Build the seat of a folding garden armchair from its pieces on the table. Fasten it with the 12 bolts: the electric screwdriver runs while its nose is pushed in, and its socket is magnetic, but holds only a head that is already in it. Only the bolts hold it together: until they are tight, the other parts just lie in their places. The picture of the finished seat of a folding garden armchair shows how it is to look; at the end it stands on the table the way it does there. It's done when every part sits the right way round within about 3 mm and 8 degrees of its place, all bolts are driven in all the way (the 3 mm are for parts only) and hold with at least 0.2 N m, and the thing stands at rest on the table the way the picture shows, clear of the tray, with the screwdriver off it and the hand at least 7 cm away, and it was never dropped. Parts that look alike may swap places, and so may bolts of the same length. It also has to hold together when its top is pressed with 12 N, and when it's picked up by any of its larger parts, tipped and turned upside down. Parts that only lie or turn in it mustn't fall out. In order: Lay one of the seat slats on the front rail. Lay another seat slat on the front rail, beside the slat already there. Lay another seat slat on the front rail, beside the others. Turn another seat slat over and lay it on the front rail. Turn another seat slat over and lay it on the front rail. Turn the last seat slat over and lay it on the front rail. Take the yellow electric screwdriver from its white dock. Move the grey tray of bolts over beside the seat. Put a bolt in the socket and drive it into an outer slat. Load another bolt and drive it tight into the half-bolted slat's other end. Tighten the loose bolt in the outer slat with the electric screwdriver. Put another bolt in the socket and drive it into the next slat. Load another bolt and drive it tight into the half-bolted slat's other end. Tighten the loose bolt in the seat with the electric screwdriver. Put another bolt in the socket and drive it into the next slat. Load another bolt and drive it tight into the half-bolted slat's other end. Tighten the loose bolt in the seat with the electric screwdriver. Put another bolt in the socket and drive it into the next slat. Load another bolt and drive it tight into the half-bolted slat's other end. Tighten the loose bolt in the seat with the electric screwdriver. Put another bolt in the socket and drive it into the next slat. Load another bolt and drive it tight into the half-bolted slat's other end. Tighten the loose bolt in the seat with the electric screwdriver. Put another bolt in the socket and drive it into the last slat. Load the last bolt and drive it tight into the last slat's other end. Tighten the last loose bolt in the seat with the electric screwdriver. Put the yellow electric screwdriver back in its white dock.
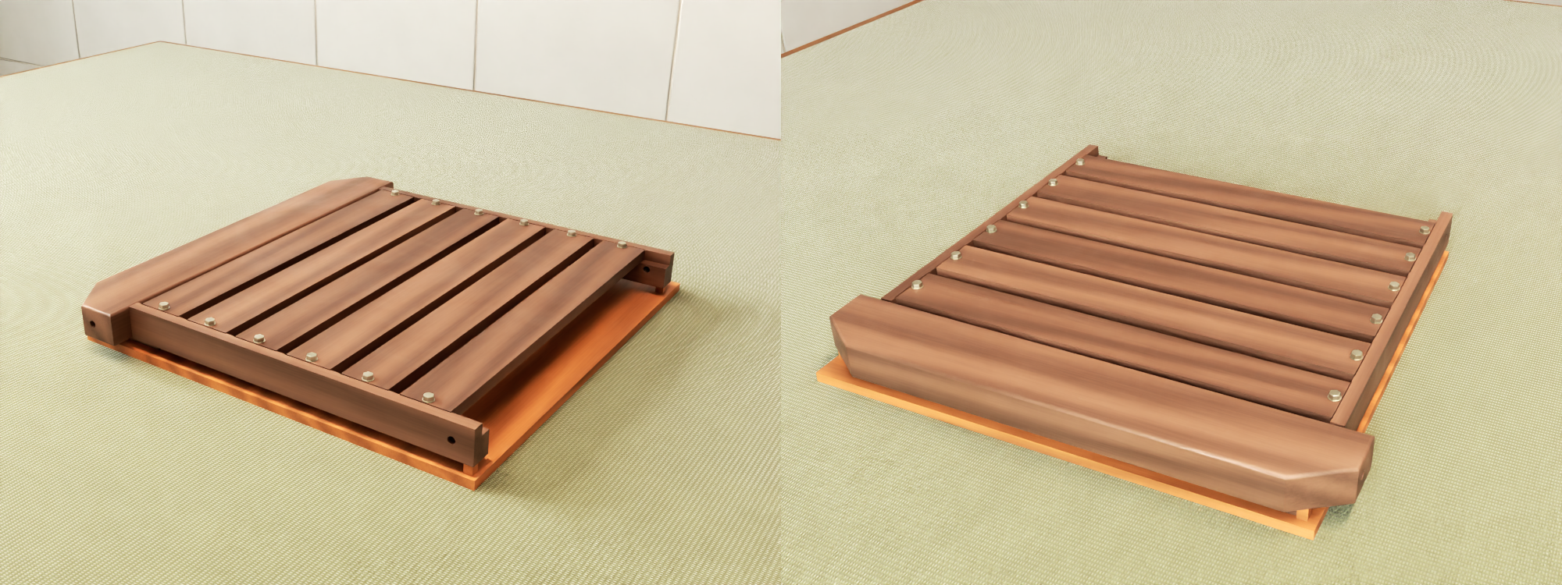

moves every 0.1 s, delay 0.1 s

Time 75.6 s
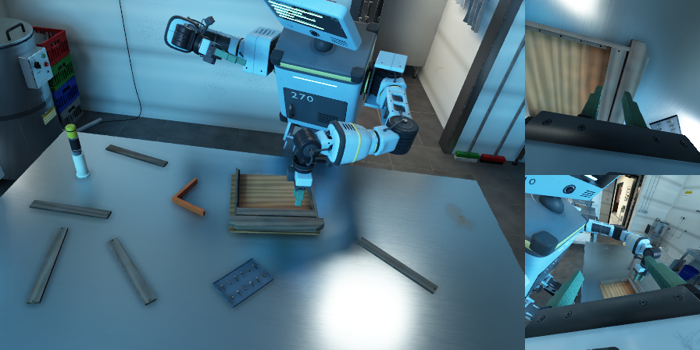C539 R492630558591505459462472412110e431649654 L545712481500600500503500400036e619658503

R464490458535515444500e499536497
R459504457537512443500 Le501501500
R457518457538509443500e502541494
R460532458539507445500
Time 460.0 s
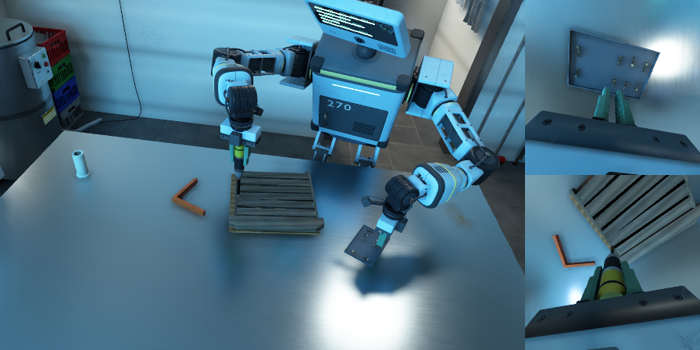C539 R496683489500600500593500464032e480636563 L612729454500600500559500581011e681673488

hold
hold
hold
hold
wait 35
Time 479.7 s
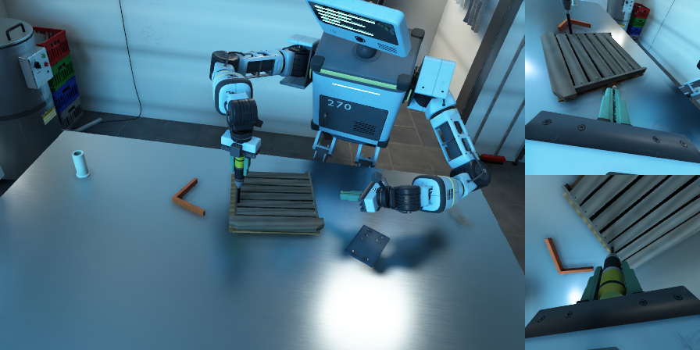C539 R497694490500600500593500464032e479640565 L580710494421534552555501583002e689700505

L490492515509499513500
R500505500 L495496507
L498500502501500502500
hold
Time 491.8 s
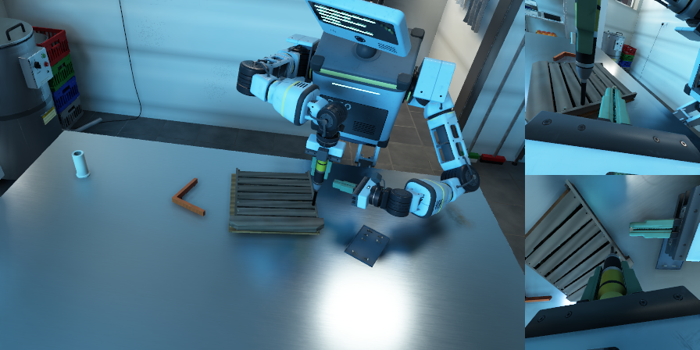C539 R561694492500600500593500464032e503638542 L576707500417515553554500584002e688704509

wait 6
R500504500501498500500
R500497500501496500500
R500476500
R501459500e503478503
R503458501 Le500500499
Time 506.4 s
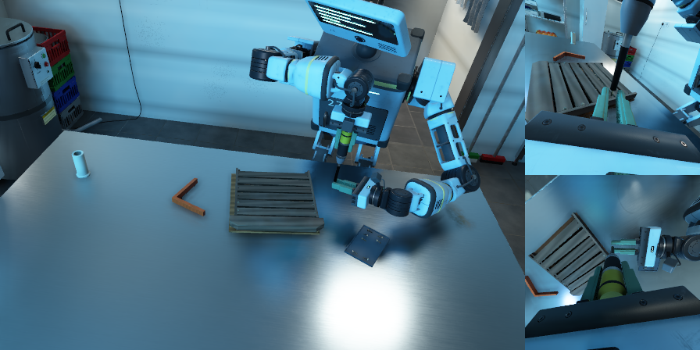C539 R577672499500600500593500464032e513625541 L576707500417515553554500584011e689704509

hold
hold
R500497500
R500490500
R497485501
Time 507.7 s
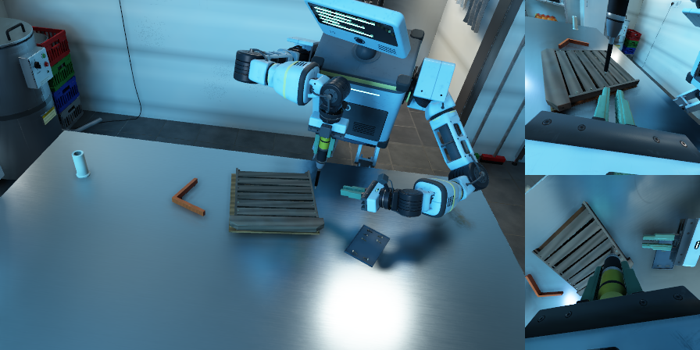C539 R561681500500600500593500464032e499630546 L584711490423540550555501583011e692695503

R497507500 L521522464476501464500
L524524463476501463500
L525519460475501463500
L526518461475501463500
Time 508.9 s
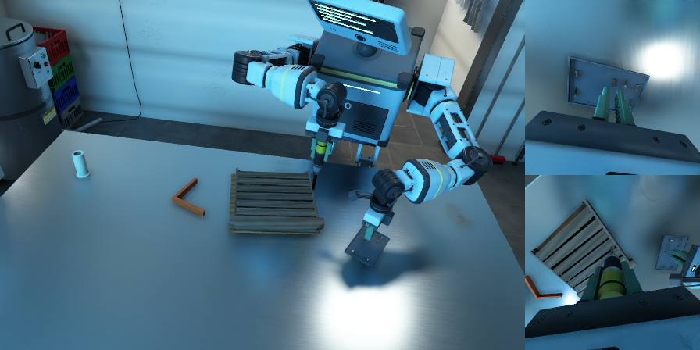C539 R560683500500600500593500464032e499631547 L603729460500600500558500581011e675673488

L500500500
hold
hold
hold
hold
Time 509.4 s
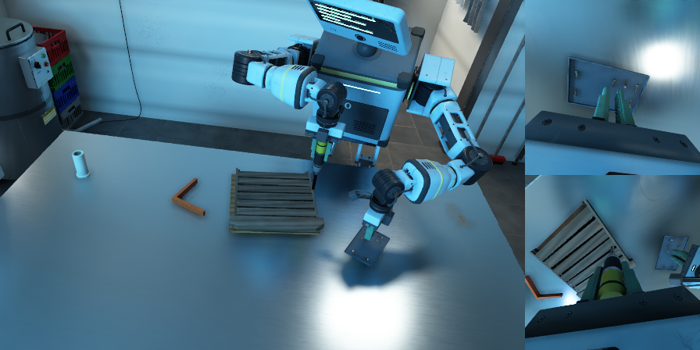C539 R560683500500600500593500464032e499631547 L603729460499600500558500581011e675673488

hold
hold
hold
hold
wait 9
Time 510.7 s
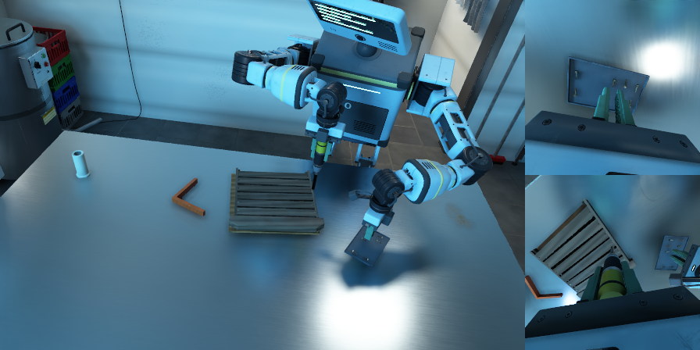C539 R560683500500600500593500464032e499631547 L603729460499600500558500581011e675673488

hold
hold
hold
hold
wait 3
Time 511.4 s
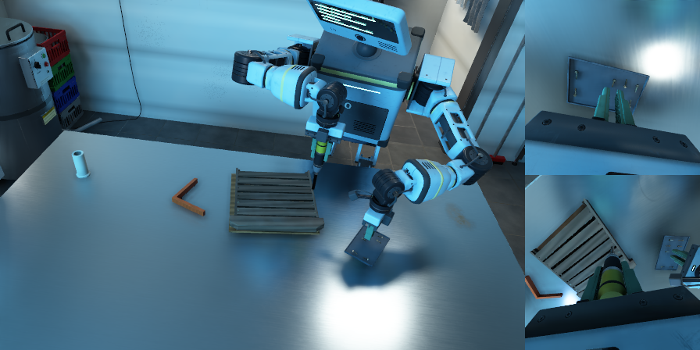C539 R560683500500600500593500464032e499631547 L603729460499600500558500581011e675673488

hold
hold
hold
hold
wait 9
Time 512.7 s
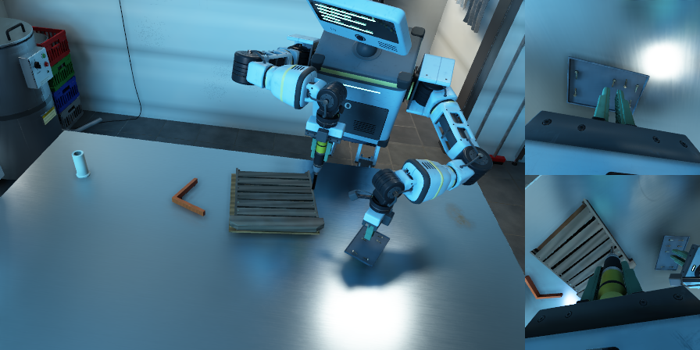C539 R560683500500600500593500464032e499631547 L603729460499600500558500581011e675673488

hold
hold
hold
hold
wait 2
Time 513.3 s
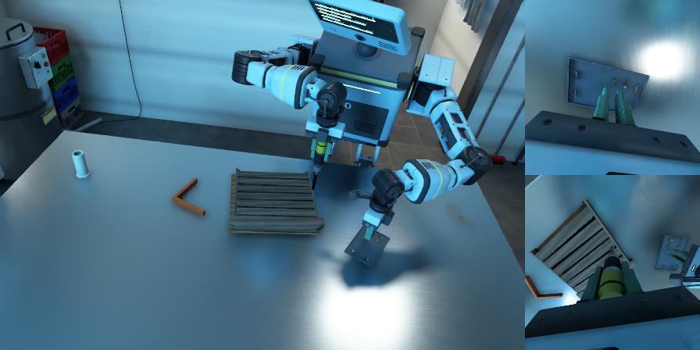C539 R560683500500600500593500464032e499631547 L603729460499600500558500581011e675673488

hold
R501505503 L499504500
R501512505 L498509500500501500500
R501515504 L498512501
R501513502 L499511501
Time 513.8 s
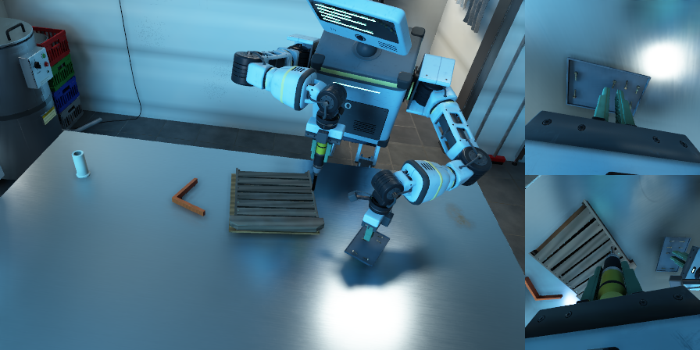C539 R560687502500600500593500464032e498633547 L603731460500600500559500581011e675675489

R501510501 L499509501
R500507501 L499507501
R500503500 L500505500
hold
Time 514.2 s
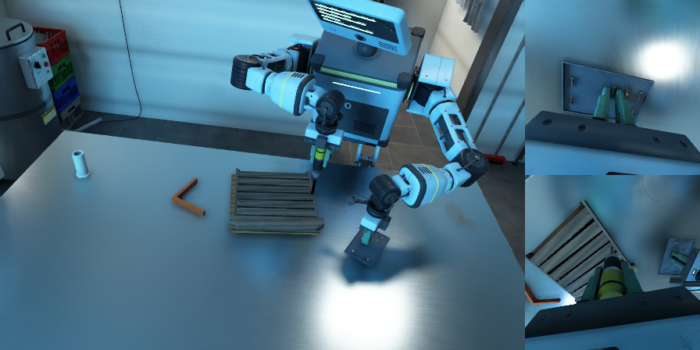C539 R561691502500600500593500464032e498635546 L602735461499600500559500581011e674676489

hold
L500501500500500500497
L500501500500500500504
L500501500500500500504
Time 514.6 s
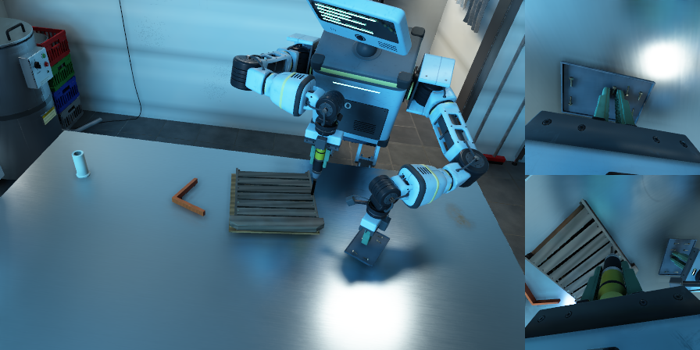C539 R561691502500600500593500464032e498635546 L602735461500600500559500581006e674676489

L500501500499500500504
L500501500500500500504
hold
hold
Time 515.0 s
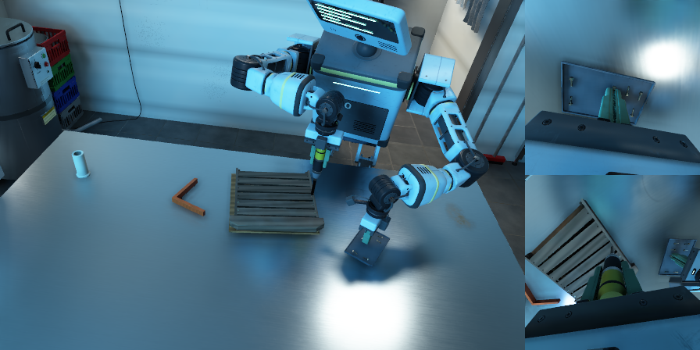C539 R561691502500600500593500464032e498635546 L602735461499600500559500581002e674676489

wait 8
R500500500
R500501500
R500502500
R500503499
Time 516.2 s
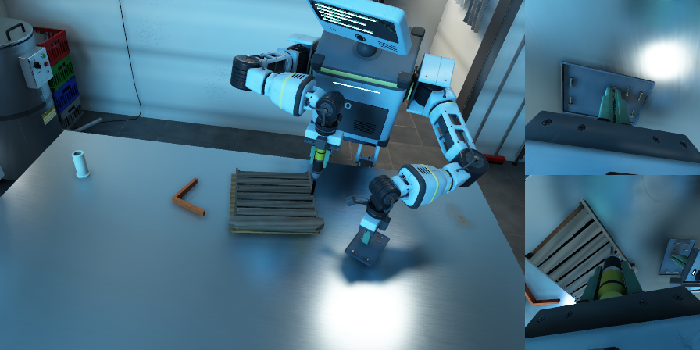C539 R561691502500600500593500464032e498636546 L602735461499600500559500581002e674676489

R500503499
R500502498
R500501497
R500501496
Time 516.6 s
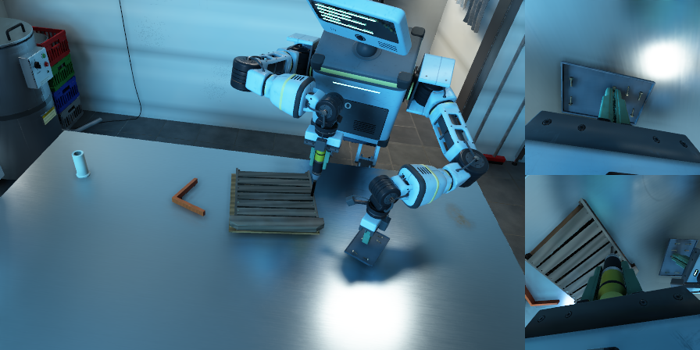C539 R561692501500600500593500464032e498636546 L602735461499600500559500581002e674676489

R500500497
R500500499
R500500502
hold
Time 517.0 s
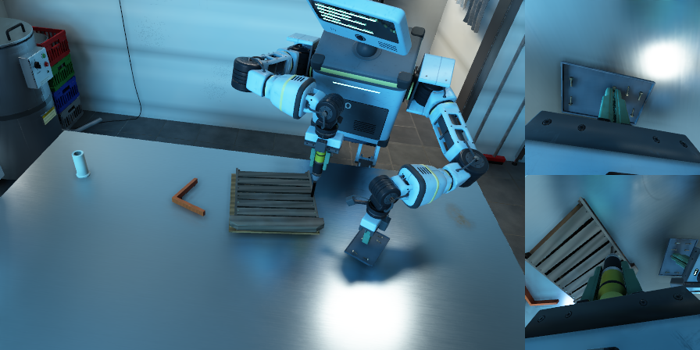C539 R561692501500600501593500464032e498636546 L602735461499600500559500581002e674676489

hold
R500500500
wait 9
L500500500
R500503500 L500494500
R500506500 L499486501
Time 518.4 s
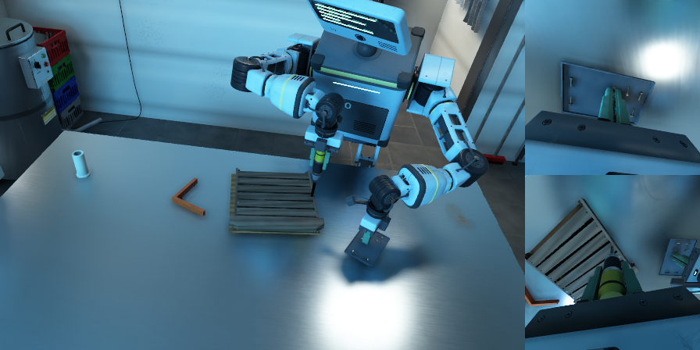C539 R561692501500600500593500464032e498636546 L602735461500600500559500581002e674676489

R500506500 L494480508504500507500
L486479516510500515500
R500504500 L478481526516499523500
L472482534521499530500e520515510
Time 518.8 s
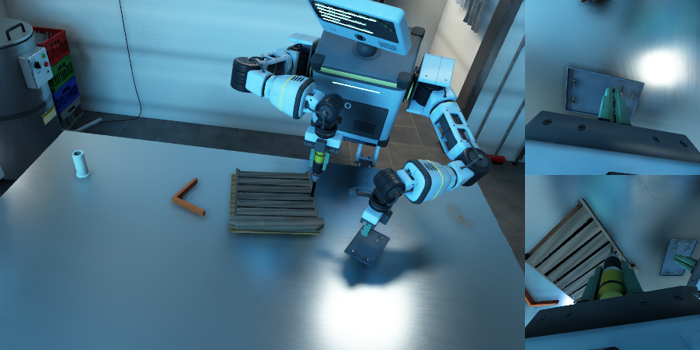C539 R561693501500600500593500464032e498637546 L598727466485598510559501581002e679677490

R500505500 L470482540523499534500
L470480541524499536500
L472479541524499536500
L474477540524498536500
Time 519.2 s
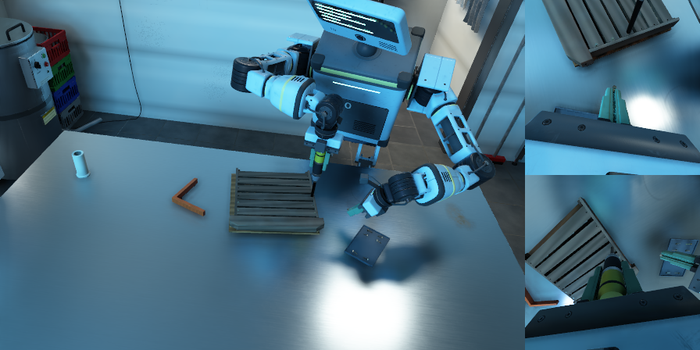C539 R561693501500600500593500464032e498637546 L586718483442572539557502582002e687688498

L478478535523498533500
L482480530520499529500
L486485521514499521500
L491491513509499514500
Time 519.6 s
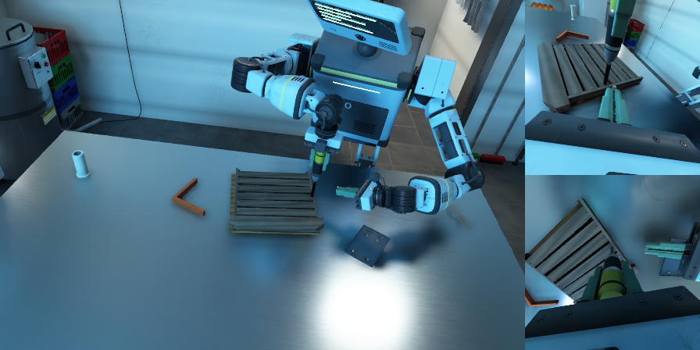C539 R561693501500600500593500464032e498637546 L578709497419526553555501584002e688703508

R500504499 L495495507505500507500
hold
hold
R500504500 L500501500500500500500
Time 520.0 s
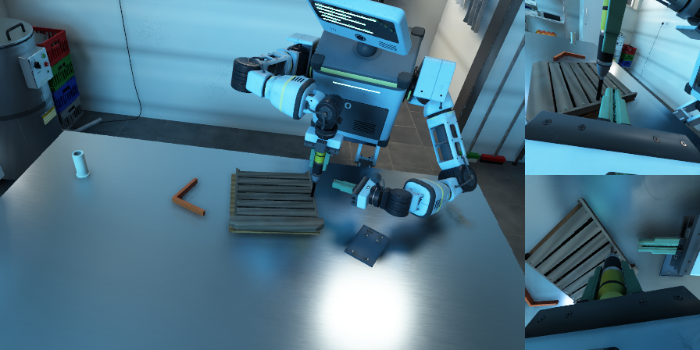C539 R561694501500600501593500464032e498637546 L576707499417515554554500584002e687705510

hold
hold
R500502500
R500500500
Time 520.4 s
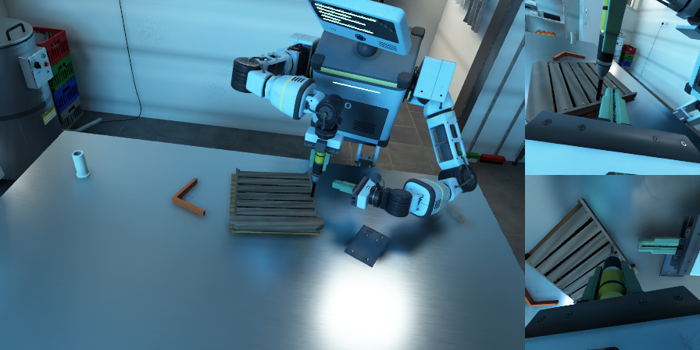C539 R561693501500600500593500464032e498637546 L576708499417515554554501584002e687705510

R500499500
hold
hold
hold
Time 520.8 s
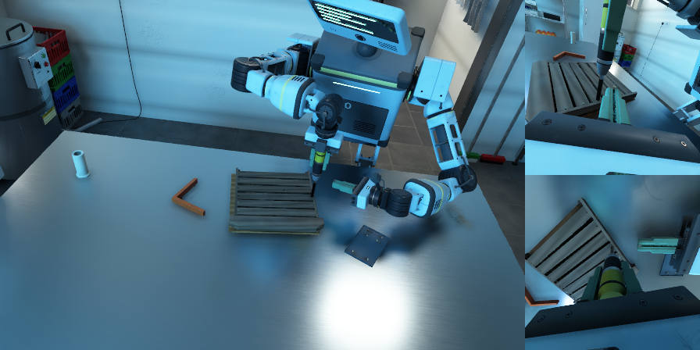C539 R561693501500600500593500464032e498637546 L576708499417515554554501584002e687705510

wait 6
R500501500500499500500
R500499500500497500500
R500482500500497500500e501489502
R500460499 Le501499499
R502455499e505475502
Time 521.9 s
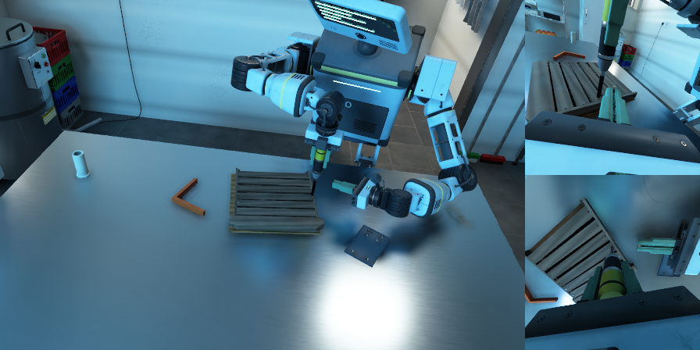C539 R561683501500600500594500467032e499632546 L576708499417516554554500584002e687704510

R505470501501501500500 Le502505498
R511463496499502500500e512478499
R516464495501503500500
R523468493
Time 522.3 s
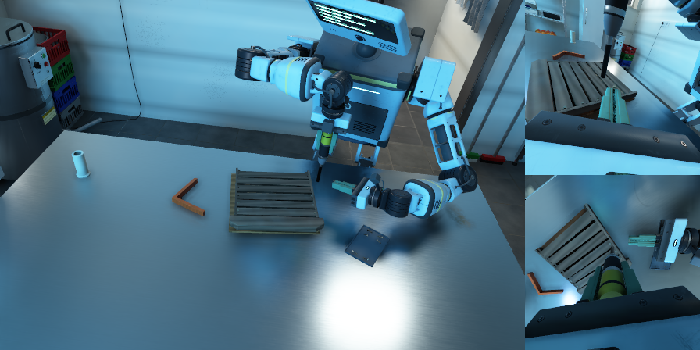C539 R565670500500600500594500465032e504625545 L576708499417515554554501584002e687705510

R528489493500501500500
R525501493
R518503494
R509502497
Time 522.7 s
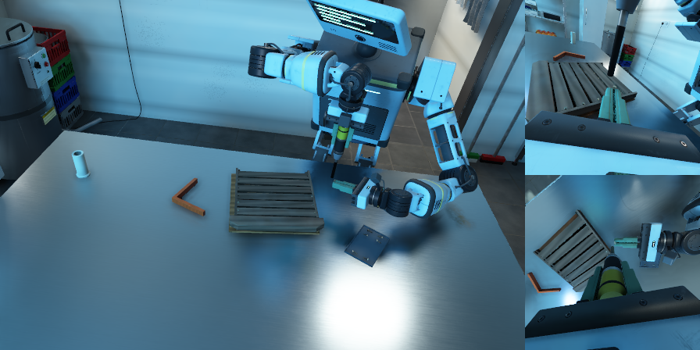C539 R575668497500600501593500464032e513623541 L576708499417515554554501584002e687705510

R503501499
hold
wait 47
R501500501
R501501503e499497501
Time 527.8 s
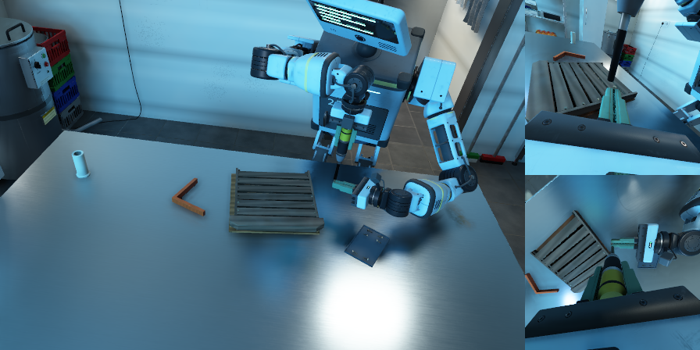C539 R576668497500600500593500464032e513624541 L576708499417515554554501584002e687705510

R502503505
R502503505
R501504504
R500503502
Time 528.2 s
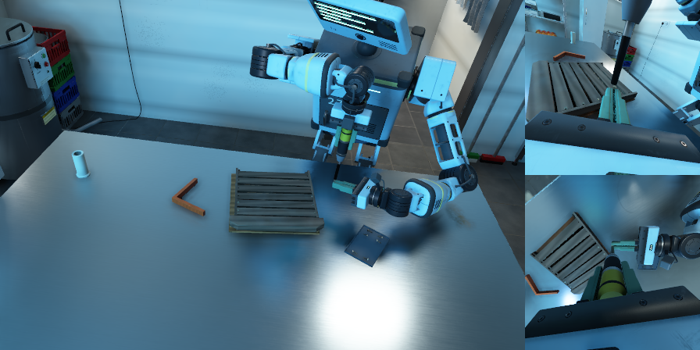C539 R576670498500600500593500464032e513623541 L576708499417515554554500584002e687704510

R500503501
R500501499
R501500498
hold
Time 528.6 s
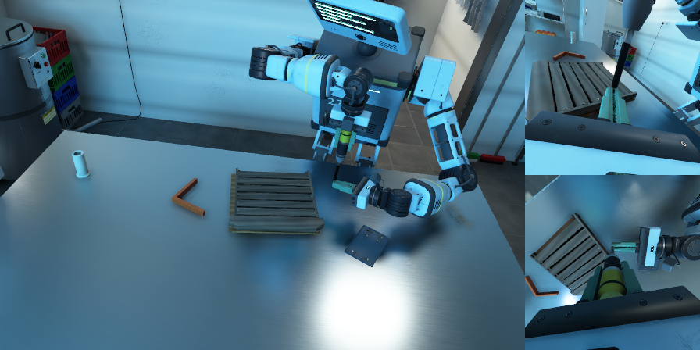C539 R576671499500600501593500464032e513624541 L576708499417515554554500584002e687704510

R502500500
R502499502
R501499503
R499500502
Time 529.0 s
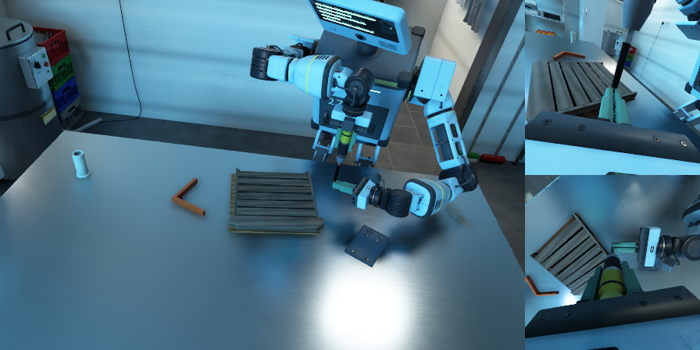C539 R577671499500600500593501464032e513624541 L576708499417515554554501584002e687704510

R498500502
R498500501
R498500499
hold
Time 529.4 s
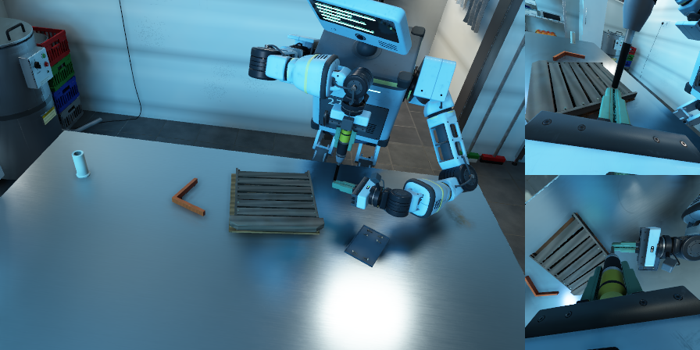C539 R576671499501600500593499464032e512624541 L576708499417515554554501584002e687704510

R500500498
R501500499
R501502500
R501505500
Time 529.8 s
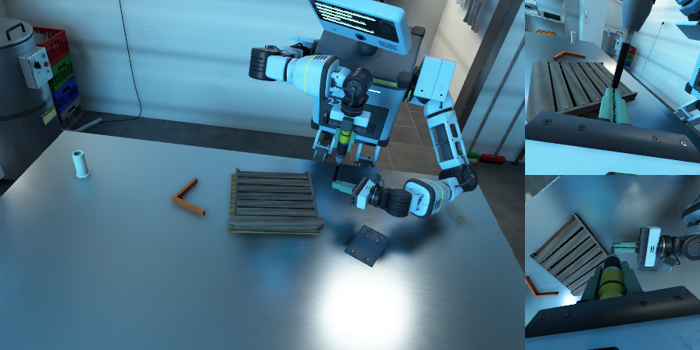C539 R576671499500600501593500464032e512624541 L576708499417516554554500584002e687704510

R500506500
R500505499
R500504500
hold
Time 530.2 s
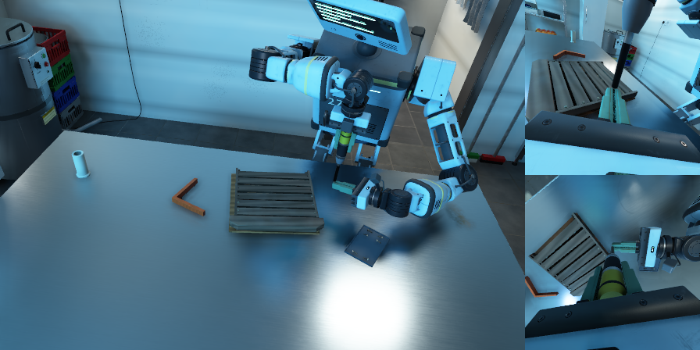C539 R576672499500600501593500464032e512625540 L576708499417516553554500584002e687704510

R500502500
R500500500
R501498500
R501498500
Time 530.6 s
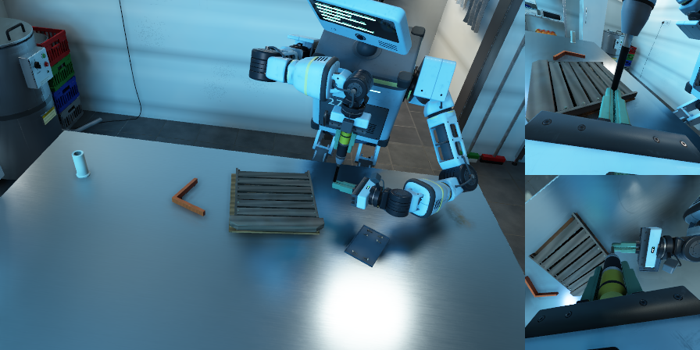C539 R576672499500600501593500464032e513625540 L576708499417516554554500584001e687704510

L500500500500500501504
hold
hold
hold
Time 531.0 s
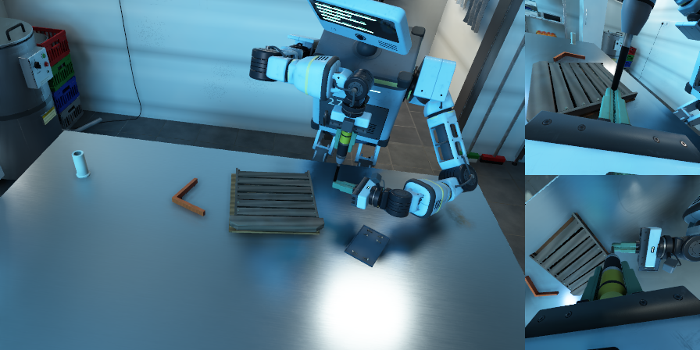C539 R577672499500600501593500464032e513625540 L576708499417515554554501584001e687705510

hold
hold
hold
hold
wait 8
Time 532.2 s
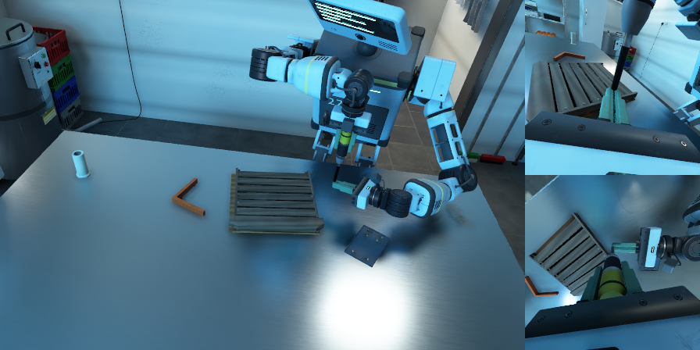C539 R577672499500600501593500464032e513625540 L576708499417515554554501584001e687705510

hold
hold
L500500500500500500514
L500500500500500500510
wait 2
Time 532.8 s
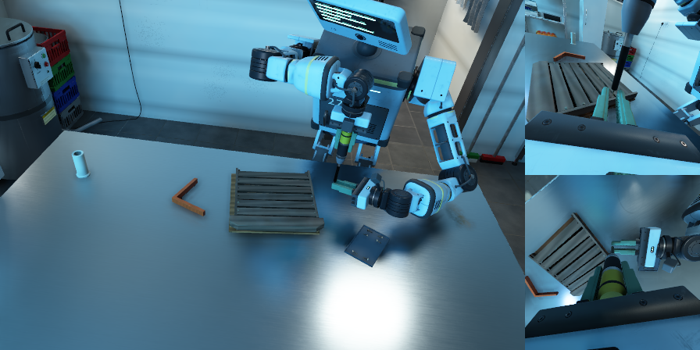C539 R577672499500600500593500464032e513625540 L576708499417515554554501584011e687705510

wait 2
R500495500
R499489500
R494485500
R482488499
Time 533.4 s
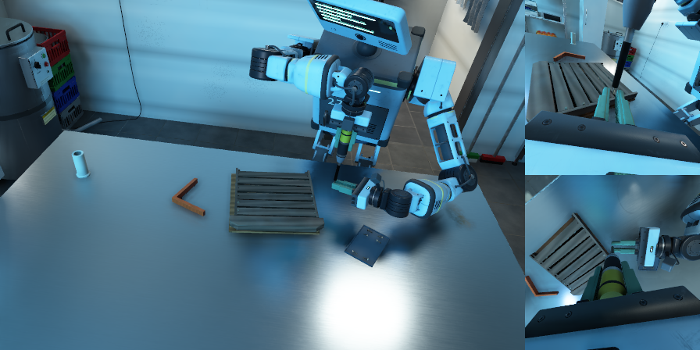C539 R576669499500600501593500464032e512623541 L576708499417515554554501584011e687705510

R469494499e479497512 L503500498
R458501499 L509499494
R452505500 L516500488498500496500
R450506500 L521504482494500490500
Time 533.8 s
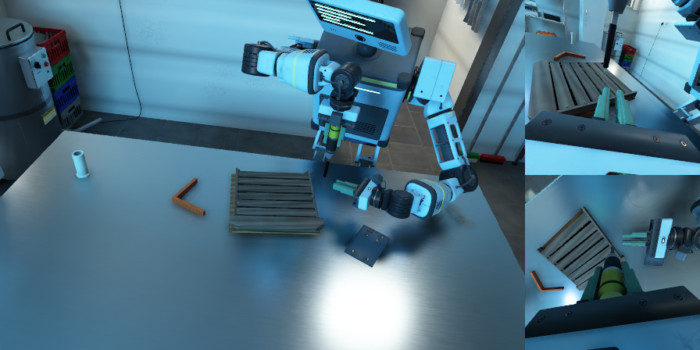C539 R562668498500600500593500464032e501624547 L579707497417515553554501584011e690704509

R449508499e468508521 L524511476488501482500
R448509499 L527517469482502473500
R448509500 L530520463477502466500
R447510500 L534523461475501463500
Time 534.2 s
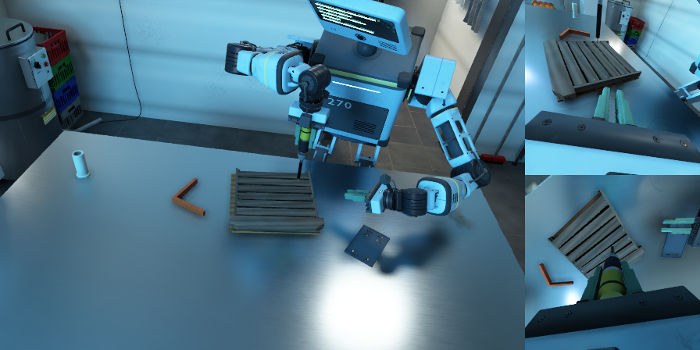C539 R537672499501600501593500464032e488629557 L591714484432557546556501583011e693689501

R448508500e477507523 L538522459474501462500
R449508499 L541521458474501461500
R450508498 L540517460475501463500
R449509499 L535516466479501468500
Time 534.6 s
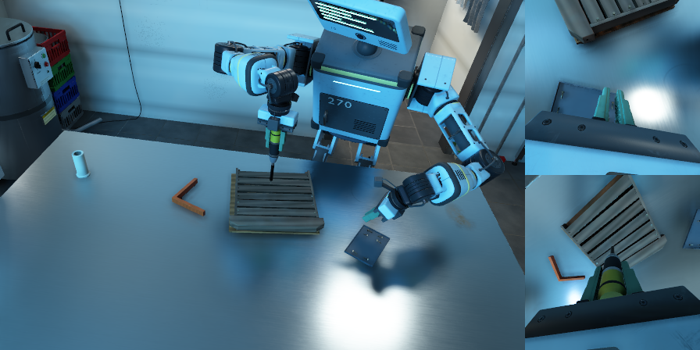C539 R515676498501600500593500464032e479633566 L607723466476596516558501581011e689676493

R453508499 L526514475484501476500
R461507499 L515514487491501486500
R472509499e494503509 L507512495496501494500
R484511500 L502507498
